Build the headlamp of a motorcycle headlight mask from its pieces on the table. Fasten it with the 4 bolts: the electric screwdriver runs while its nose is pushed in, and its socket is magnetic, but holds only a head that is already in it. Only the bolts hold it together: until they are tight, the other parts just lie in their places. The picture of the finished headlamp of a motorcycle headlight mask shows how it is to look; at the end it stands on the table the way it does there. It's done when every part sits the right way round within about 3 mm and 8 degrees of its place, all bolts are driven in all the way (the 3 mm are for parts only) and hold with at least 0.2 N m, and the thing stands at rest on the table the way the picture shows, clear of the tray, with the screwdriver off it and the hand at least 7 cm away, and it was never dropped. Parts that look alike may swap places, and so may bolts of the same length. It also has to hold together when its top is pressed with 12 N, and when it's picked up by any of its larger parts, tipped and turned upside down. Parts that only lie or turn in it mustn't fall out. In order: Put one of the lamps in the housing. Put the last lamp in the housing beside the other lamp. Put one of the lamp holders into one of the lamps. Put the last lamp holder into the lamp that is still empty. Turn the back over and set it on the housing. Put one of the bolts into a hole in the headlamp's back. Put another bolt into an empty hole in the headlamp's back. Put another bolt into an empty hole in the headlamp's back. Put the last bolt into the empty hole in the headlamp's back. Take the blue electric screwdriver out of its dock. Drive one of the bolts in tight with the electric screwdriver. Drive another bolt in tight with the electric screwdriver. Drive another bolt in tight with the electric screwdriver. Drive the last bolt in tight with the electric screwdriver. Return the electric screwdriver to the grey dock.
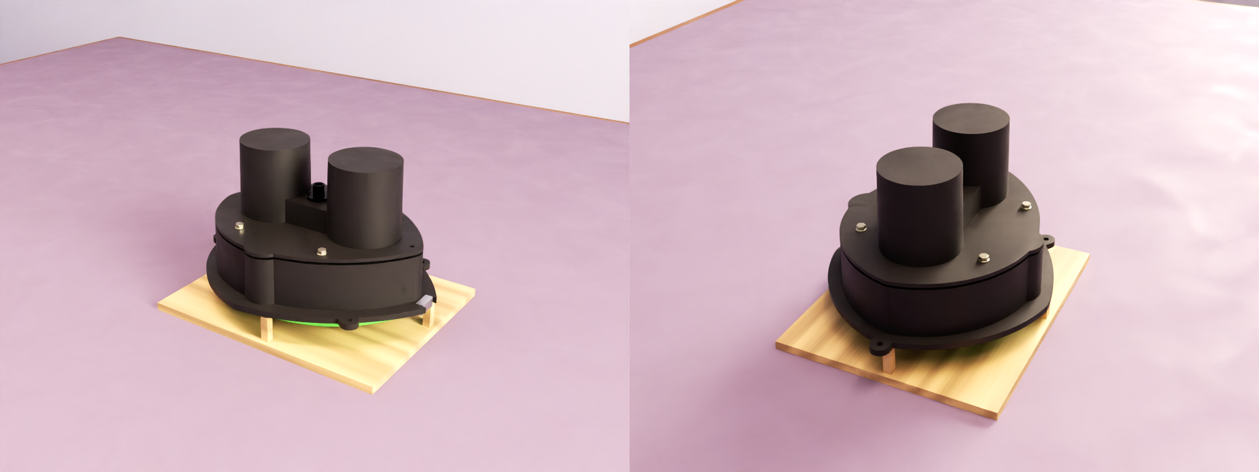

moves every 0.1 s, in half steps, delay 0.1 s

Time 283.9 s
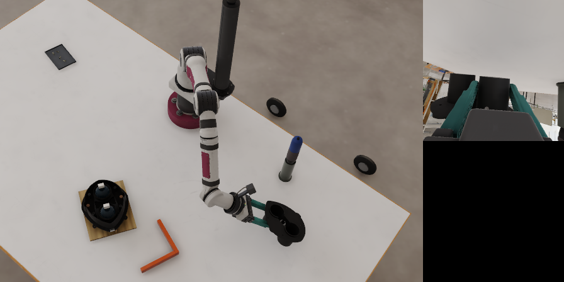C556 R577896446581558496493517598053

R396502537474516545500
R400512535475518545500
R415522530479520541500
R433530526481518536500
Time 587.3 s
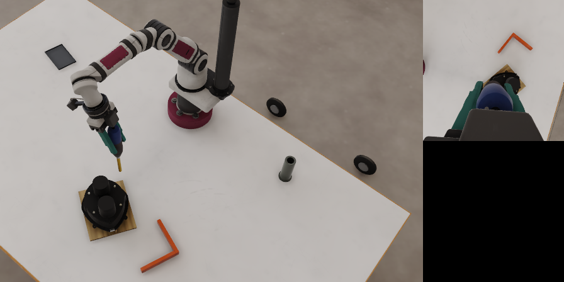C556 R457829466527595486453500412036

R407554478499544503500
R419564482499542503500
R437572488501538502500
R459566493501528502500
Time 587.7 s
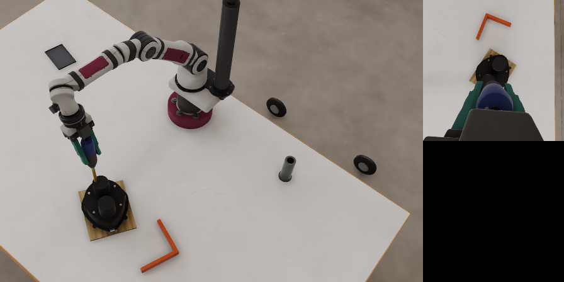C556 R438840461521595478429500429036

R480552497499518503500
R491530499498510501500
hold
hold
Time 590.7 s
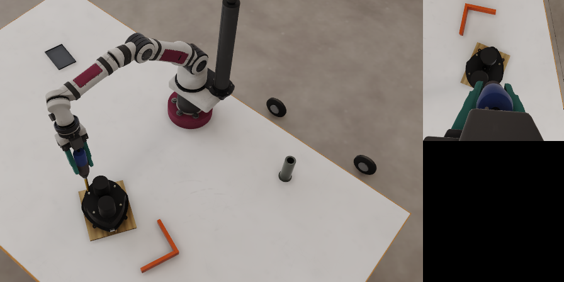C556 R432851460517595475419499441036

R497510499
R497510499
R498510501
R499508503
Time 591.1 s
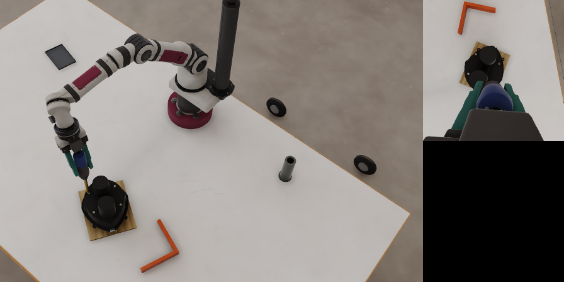C556 R432854460517595475419499441036

R500504500
R500500500
hold
hold
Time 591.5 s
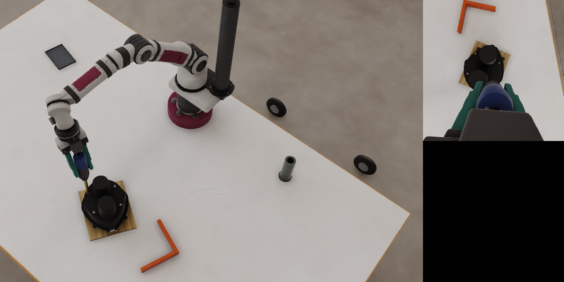C556 R432855460517595475419499441036

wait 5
R500500500
R500504500
R500508500
R500510500
R500512500
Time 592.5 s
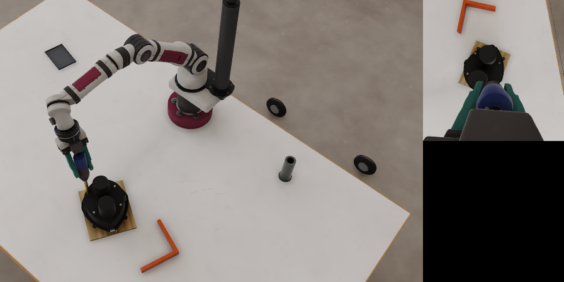C556 R432856460517595475419499441036

hold
hold
R500506500500500500500
R501508497
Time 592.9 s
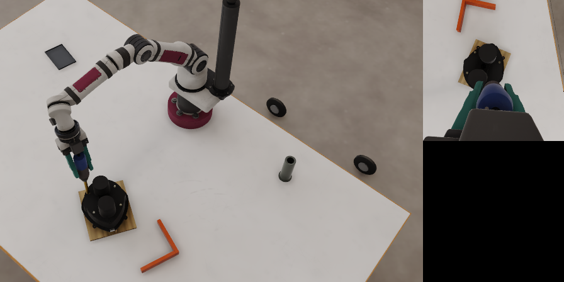C556 R432857460517596476419499441036

hold
hold
hold
R498506501
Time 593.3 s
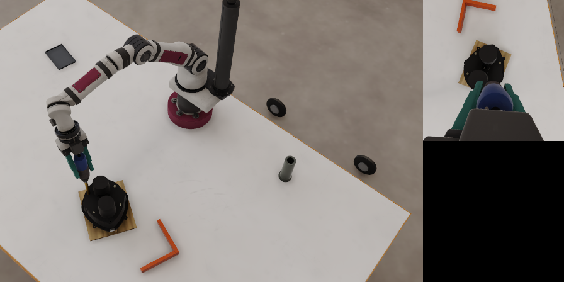C556 R432857460518595475419500441036

R498508501
hold
hold
hold
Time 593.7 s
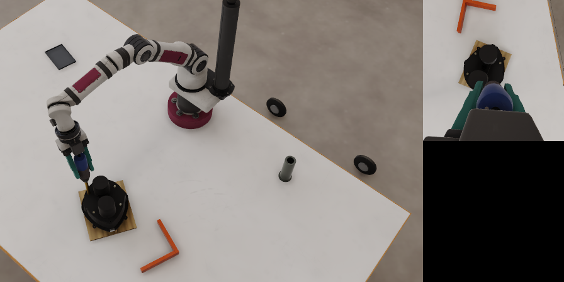C556 R432858460518595475419500441036

R497508499
hold
hold
R498508501
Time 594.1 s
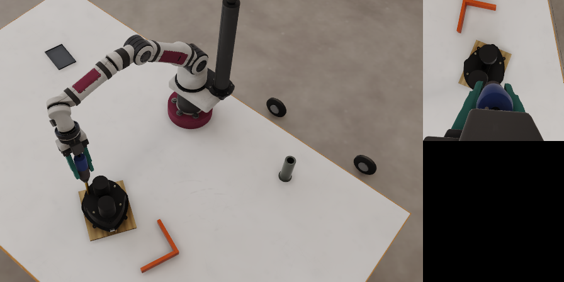C556 R432858460518595475419500441036

hold
hold
hold
hold
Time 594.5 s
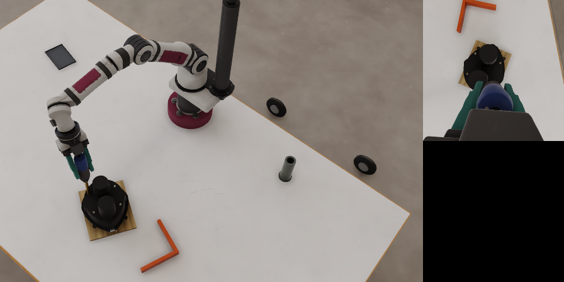C556 R432858460518595475419500441036

R498508501
hold
hold
R497508499
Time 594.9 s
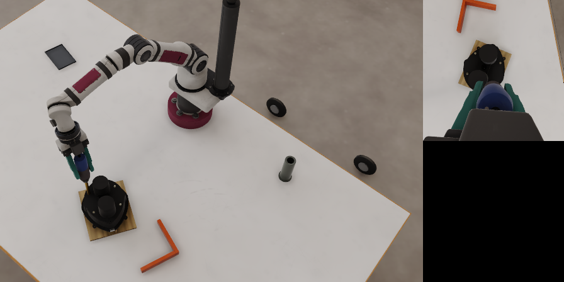C556 R432858460518595475419500441036

hold
hold
R498508501
hold
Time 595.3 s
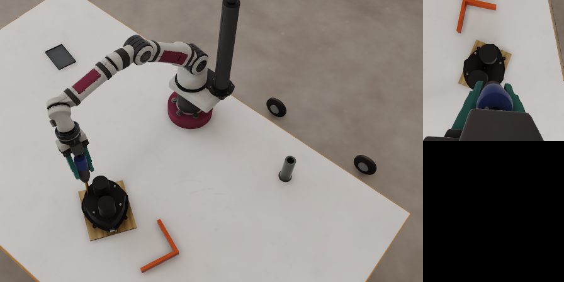C556 R432858460518595475419500441036

hold
hold
R497508499
hold
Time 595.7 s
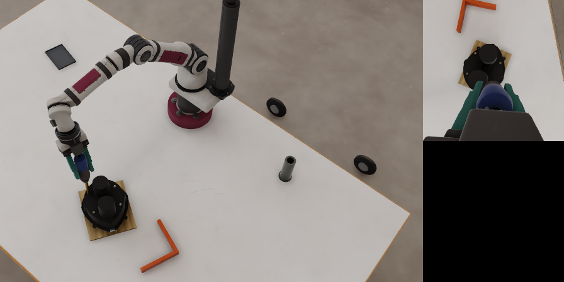C556 R432859460518595475419500441036

hold
R498508501
hold
hold
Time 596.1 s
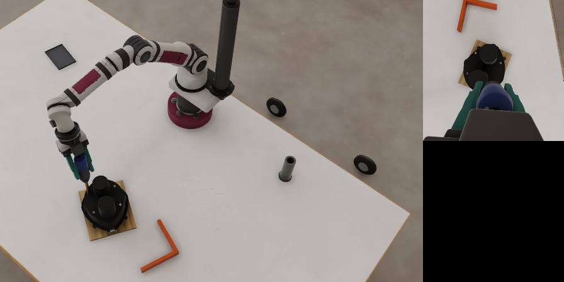C556 R432859460518595475420500440036

hold
hold
hold
hold
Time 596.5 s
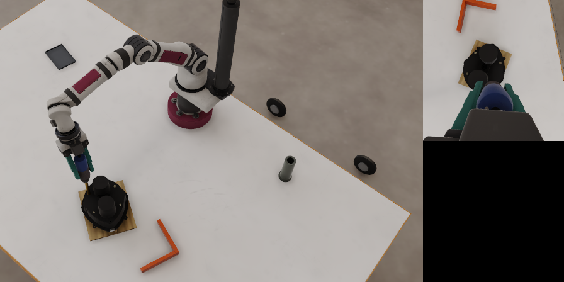C556 R432859460518595475419500441036

hold
hold
hold
hold
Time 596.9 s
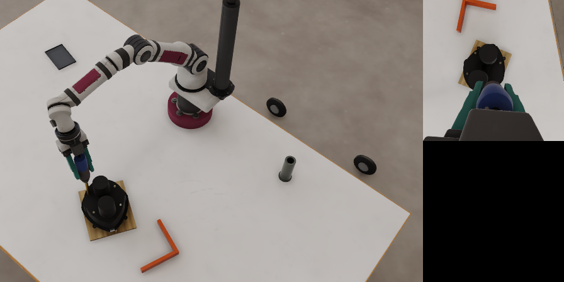C556 R432859460518595475419500441036

hold
hold
hold
hold
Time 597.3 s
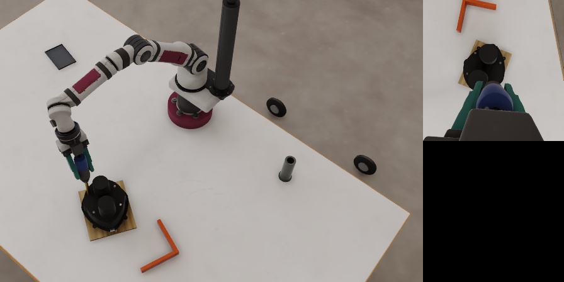C556 R432859460518595475419500441036

R497504499501494502500
R500500500501490502500
R498496501501492502500
R498494501
R498492501
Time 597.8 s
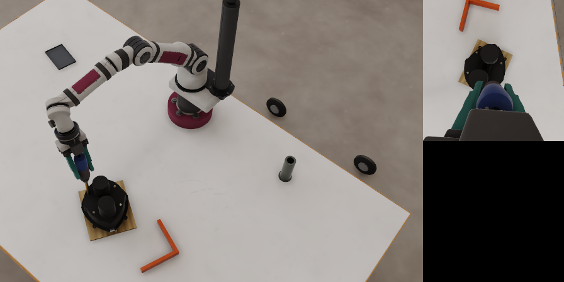C556 R432858460519595476422500437036

R500490500
hold
hold
hold
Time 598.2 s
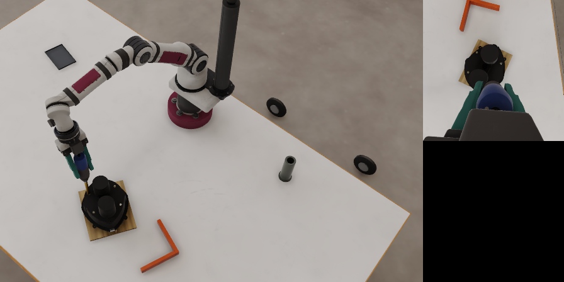C556 R432857460518595477422499437036

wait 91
R500488500
R500470500
R500446500
R504420499
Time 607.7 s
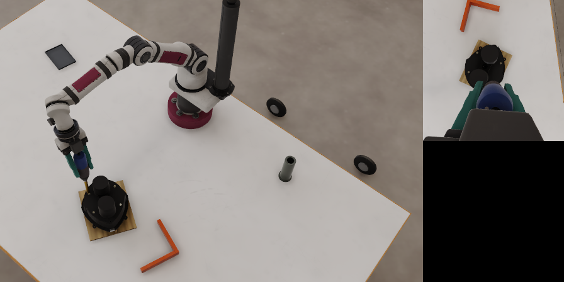C556 R432854460518596477422499437036

R511404494
R524400489
R539406484499502498500
R556424478497504499500
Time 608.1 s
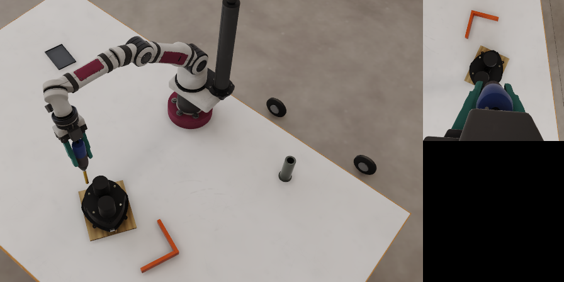C556 R434836459518596477422499437036

R568448476
R575484473500504500500
R571522473
R560558479
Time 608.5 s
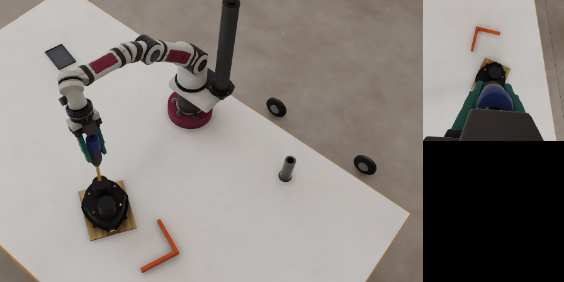C556 R447825454517595476421499439036

R544578487499502498500
R529586492
R516580497500502500500
R506564500
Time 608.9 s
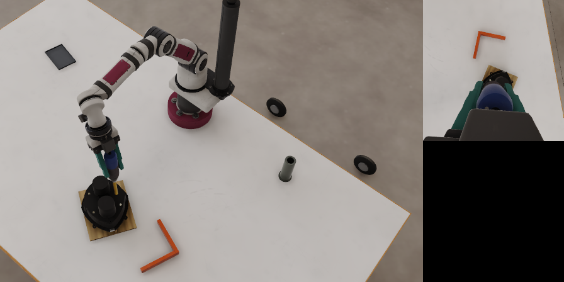C556 R457840451517595475420499440036

R503542501
R501520502
hold
hold
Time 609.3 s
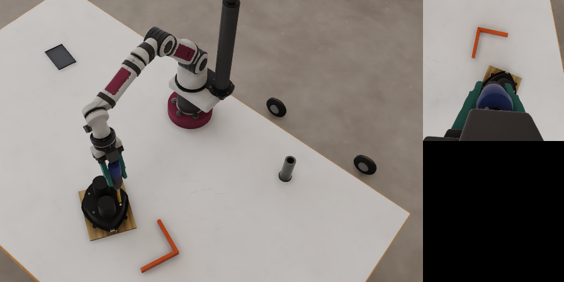C556 R458851451517595475419499441036

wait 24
R500498500
R502504499
R504510501
R504514501
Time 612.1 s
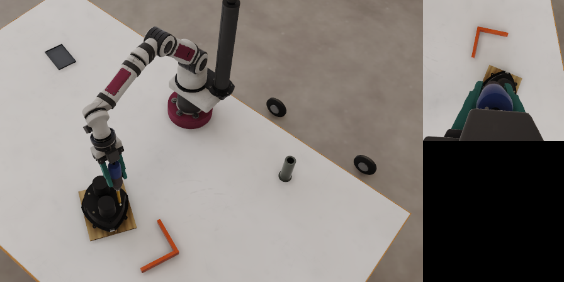C556 R458851450517595475419499441036

R503514501
R501512502
R500512500
R500508500
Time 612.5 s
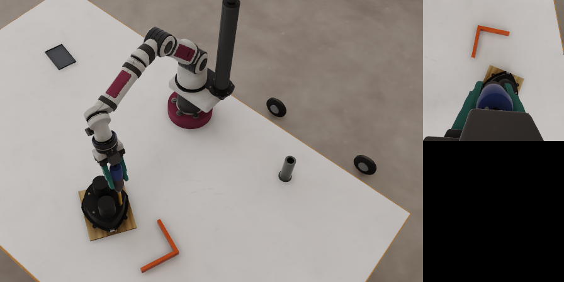C556 R459855451517595475419499441036

R500506500
hold
hold
hold
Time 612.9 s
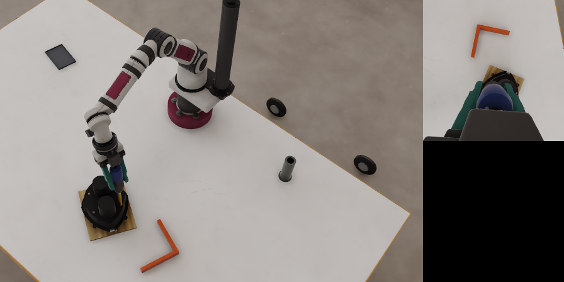C556 R459856451517595475419499441036

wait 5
R500500500
R500504500
R500506500
R500508500
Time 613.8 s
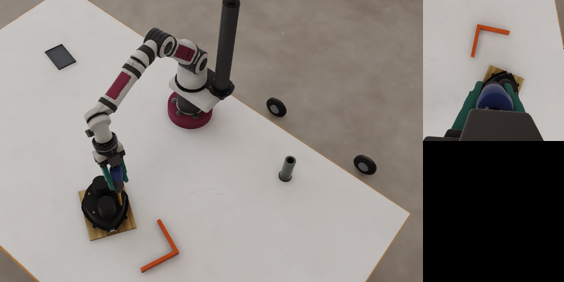C556 R459856451517595475419499441036

hold
R502506499
R503506501
R502508499
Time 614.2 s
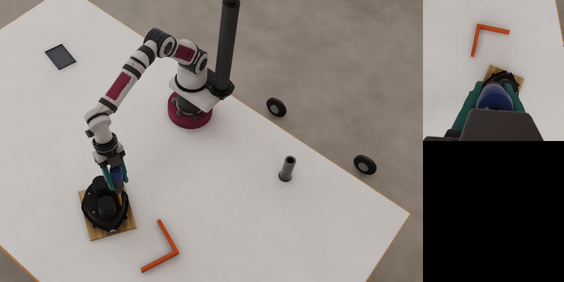C556 R459857451517595475419499441036

hold
hold
R502506499
R502510499
